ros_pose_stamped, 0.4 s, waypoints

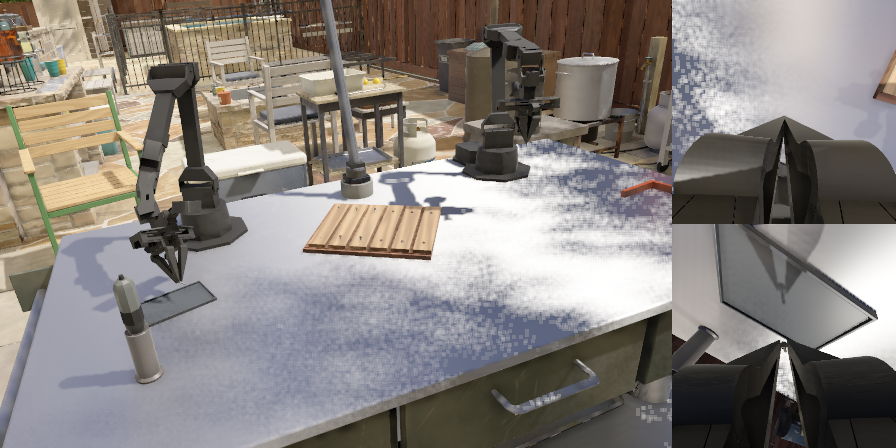R 378 -567 56, 60 13 -79, -63 69 -36, 6. L 327 352 188, 8 -4 -100, -41 -91 0, 0. Camera 1384 -551 574, -86 29 -41, 35 93 -8
right_pose: {position: {x: 0.3779, y: -0.5668, z: 0.0564}, orientation: {x: -0.391, y: 0.862, z: -0.066, w: 0.315}}
right_gripper: {position: 0.0060}
left_pose: {position: {x: 0.3273, y: 0.3520, z: 0.1880}, orientation: {x: 0.976, y: -0.211, z: 0.043, w: 0.011}}
left_gripper: {position: 0.0000}

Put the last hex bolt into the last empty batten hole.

right_pose: {position: {x: 0.3842, y: -0.5153, z: 0.0631}, orientation: {x: -0.606, y: 0.720, z: -0.108, w: 0.319}}
right_gripper: {position: 0.0016}
left_pose: {position: {x: 0.3273, y: 0.3519, z: 0.1878}, orientation: {x: 0.976, y: -0.212, z: 0.043, w: 0.011}}
